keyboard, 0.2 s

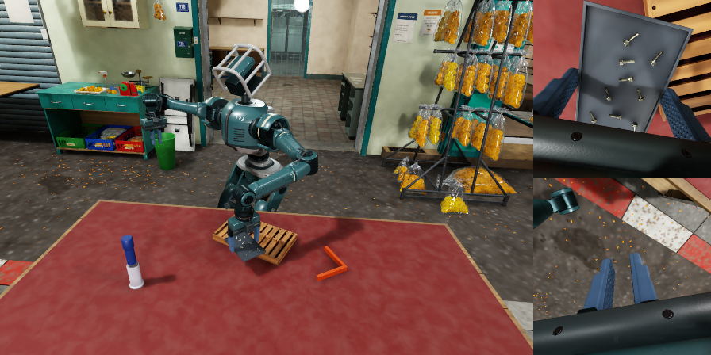R -531 591 1474, 0 100 0, -78 0 -63, 20. L -59 771 930, 1 100 0, 82 -1 57, 96. Base. Camera 1625, 1 47 88, 100 -3 0

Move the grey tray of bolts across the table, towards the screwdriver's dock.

L> a25 f1 w17 e3 x10
